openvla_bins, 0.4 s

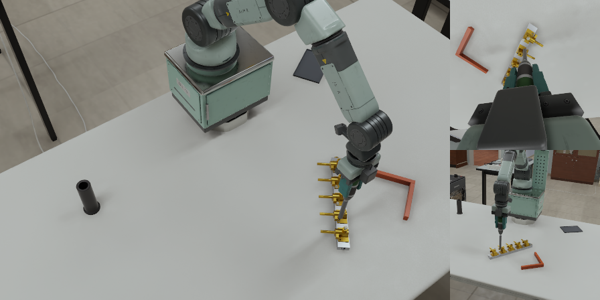R 314 93 1304, 0 61 79, -82 45 -35, 32. Camera 1276, 0 -61 -79

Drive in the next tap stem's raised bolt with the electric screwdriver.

129 131 132 128 128 128 60
